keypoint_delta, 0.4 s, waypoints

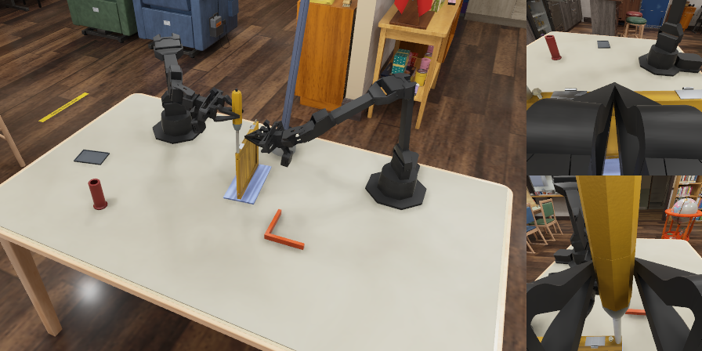R -76 734 1243, 94 20 -27, -28 -2 -96, 32. L -48 870 1317, -88 31 35, 37 0 93, 0. Camera 1843, 0 62 79, 100 0 0

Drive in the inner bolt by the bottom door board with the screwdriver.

R498484500499498494501499503 L500500500
